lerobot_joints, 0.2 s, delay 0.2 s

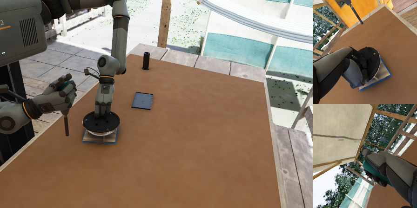R joints 6 58 -31 123 35 23 110, 517 -105 1083, -1 95 32, 98 -4 17, 0, tips 69 94 78, 24 36 85, 6 25 70, -12 22 62. L joints 96 63 -129 111 -38 -1 133, 478 63 824, 0 -8 -100, -57 82 -7, 0, tips 16 -35 107, 25 -55 109, 6 -44 67, -13 -41 59. Torso joints 615. Base. Camera 1046 -617 1478, -35 76 -55, 87 48 10
{"right_j1.pos": 5.7, "right_j2.pos": 58.3, "right_j3.pos": -31.0, "right_j4.pos": 122.5, "right_j5.pos": 35.3, "right_j6.pos": 23.4, "right_j7.pos": 110.4, "right_grip.pos": 0, "right_thumb_x.pos": 68.8, "right_thumb_y.pos": 94.0, "right_thumb_z.pos": 78.2, "right_index_x.pos": 23.5, "right_index_y.pos": 35.8, "right_index_z.pos": 84.6, "right_middle_x.pos": 5.6, "right_middle_y.pos": 25.4, "right_middle_z.pos": 70.3, "right_ring_x.pos": -11.6, "right_ring_y.pos": 22.2, "right_ring_z.pos": 62.3, "left_j1.pos": 95.5, "left_j2.pos": 63.5, "left_j3.pos": -129.3, "left_j4.pos": 110.9, "left_j5.pos": -37.6, "left_j6.pos": -0.8, "left_j7.pos": 132.6, "left_grip.pos": 0, "left_thumb_x.pos": 16.2, "left_thumb_y.pos": -34.9, "left_thumb_z.pos": 107.1, "left_index_x.pos": 24.7, "left_index_y.pos": -55.5, "left_index_z.pos": 109.0, "left_middle_x.pos": 5.6, "left_middle_y.pos": -44.0, "left_middle_z.pos": 66.6, "left_ring_x.pos": -13.4, "left_ring_y.pos": -41.4, "left_ring_z.pos": 59.2, "t1.pos": 614.7, "forward.pos": 0.0, "left.pos": 0.0, "turn_left.pos": 0.0}

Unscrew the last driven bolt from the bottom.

{"right_j1.pos": 5.7, "right_j2.pos": 58.5, "right_j3.pos": -30.9, "right_j4.pos": 122.7, "right_j5.pos": 35.2, "right_j6.pos": 23.1, "right_j7.pos": 110.4, "right_grip.pos": 0, "right_thumb_x.pos": 66.1, "right_thumb_y.pos": 95.3, "right_thumb_z.pos": 78.8, "right_index_x.pos": 23.6, "right_index_y.pos": 34.4, "right_index_z.pos": 78.8, "right_middle_x.pos": 5.6, "right_middle_y.pos": 26.4, "right_middle_z.pos": 65.0, "right_ring_x.pos": -11.6, "right_ring_y.pos": 24.3, "right_ring_z.pos": 57.1, "left_j1.pos": 95.5, "left_j2.pos": 63.5, "left_j3.pos": -129.3, "left_j4.pos": 111.0, "left_j5.pos": -37.6, "left_j6.pos": -0.8, "left_j7.pos": 132.5, "left_grip.pos": 3, "left_thumb_x.pos": 17.2, "left_thumb_y.pos": -32.5, "left_thumb_z.pos": 107.1, "left_index_x.pos": 25.1, "left_index_y.pos": -60.4, "left_index_z.pos": 109.0, "left_middle_x.pos": 5.6, "left_middle_y.pos": -43.9, "left_middle_z.pos": 73.3, "left_ring_x.pos": -13.3, "left_ring_y.pos": -40.2, "left_ring_z.pos": 66.0, "t1.pos": 614.9, "forward.pos": 0.0, "left.pos": 0.0, "turn_left.pos": 0.0}
